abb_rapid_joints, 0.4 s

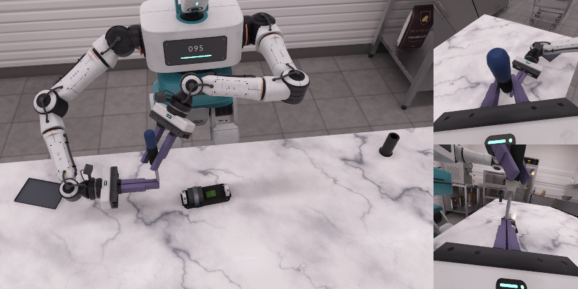R joints 43 57 -65 74 -17 74 -111, 455 -178 838, 1 100 -7, 100 -1 0, 2. L joints 89 7 -82 103 58 -66 50, 466 -180 960, 45 -55 -70, -77 -63 0, 30. Torso joints 279. Base. Camera 1164 -101 1821, -65 11 -76, 16 99 0
T_ROB_R: MoveAbsJ [43.0,56.9,-65.1,74.1,-17.4,73.8,-111.2], vmax, fine, tool0;
T_ROB_R: g_MoveTo 1.8;
T_ROB_L: MoveAbsJ [89.3,7.2,-82.3,103.1,57.8,-66.1,50.2], vmax, fine, tool0;
T_ROB_L: g_MoveTo 30.2;
Set_torso [278.8];
Set_base [0.0,0.0,0.0];

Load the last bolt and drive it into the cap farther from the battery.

T_ROB_R: MoveAbsJ [43.0,56.9,-65.1,74.1,-17.4,73.7,-111.3], vmax, fine, tool0;
T_ROB_R: g_MoveTo 0.0;
T_ROB_L: MoveAbsJ [88.9,7.3,-82.6,103.3,57.3,-66.0,50.5], vmax, fine, tool0;
T_ROB_L: g_MoveTo 0.0;
Set_base [-0.1,0.0,0.0];
